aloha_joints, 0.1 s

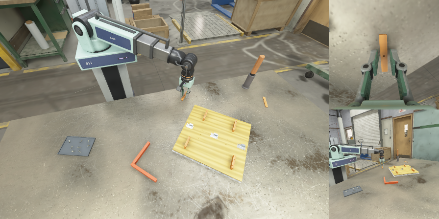R joints -50 81 68 68 0 -81 -85, 426 456 15, 0 -1 -100, -70 -71 1, 22. Torso joints 605. Base. Camera 1029 167 670, -61 16 -77, 26 96 -1
[-0.878, 1.418, 0.068, 0.068, 0.001, -1.420, -1.486, 0.23, 0.605, 0.000, 0.000, 0.000]

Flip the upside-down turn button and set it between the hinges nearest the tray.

[-0.878, 1.418, 0.068, 0.068, 0.001, -1.420, -1.486, 0.09, 0.605, 0.000, 0.000, 0.000]
